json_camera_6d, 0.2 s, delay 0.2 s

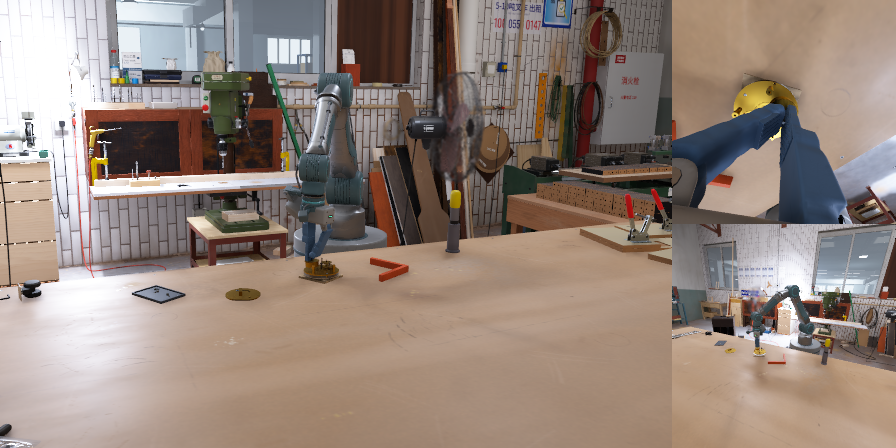R -68 91 1783, -4 97 25, -81 -18 56, 2. Base. Camera 534, 1 -98 -22
{"arm": {"position": [-0.068, 0.091, 1.783], "rotation": [-0.586, 0.180, -0.790, -0.810, -0.181, 0.558], "gripper": 0.002}, "base": [0.000, 0.000, 0.000]}

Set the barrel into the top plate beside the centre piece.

{"arm": {"position": [-0.066, 0.092, 1.783], "rotation": [-0.586, 0.179, -0.790, -0.809, -0.181, 0.559], "gripper": 0.000}, "base": [0.000, 0.000, 0.000]}
